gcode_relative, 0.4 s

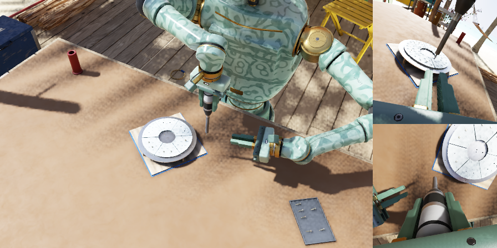R 492 29 246, 0 1 -100, 1 -100 -1, 33. L 474 128 116, 17 -97 -16, -96 -20 21, 9. Base. Camera 1157 340 976, -57 -34 -75, -51 86 0

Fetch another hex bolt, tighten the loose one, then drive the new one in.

T1 G91 G1 X36.0 Y-58.6 Z-32.1 A0.0 B0.0 C0.0 S22.6
T2 G91 G1 X11.0 Y24.3 Z-5.3 A4.8 B15.5 C4.2 S9.5
